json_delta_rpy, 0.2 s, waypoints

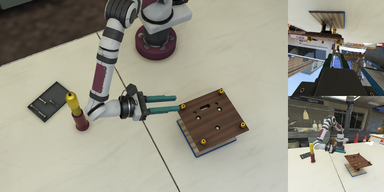R 355 -120 168, 22 95 -24, -98 22 -4, 26. Camera 719 -395 1005, -45 21 -87, 43 90 0

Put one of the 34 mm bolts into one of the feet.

{"arm": {"position": {"x": 5.2, "y": -37.7, "z": 27.3}, "rotation": {"roll": -14.9, "pitch": 0.7, "yaw": 2.1}, "grip": 0.23}}
